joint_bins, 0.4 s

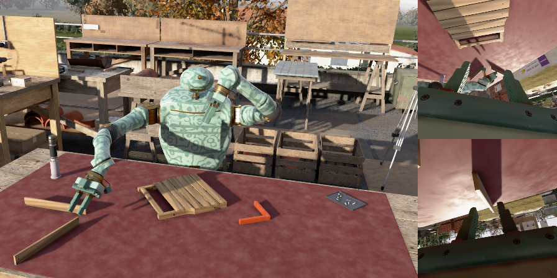R joints 103 36 -89 50 -149 61 44, 831 -438 73, 67 -37 -64, 49 87 2, 36. L joints 127 24 -62 86 140 -117 22, 568 44 357, 26 -45 -86, 97 13 22, 62. Torso joints 143. Base. Camera 2139 6 826, -94 3 -33, 2 100 3

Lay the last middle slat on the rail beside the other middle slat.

122 127 128 122 124 115 131 83 128 128 128 128 128 128 128 143 128 128 128 128
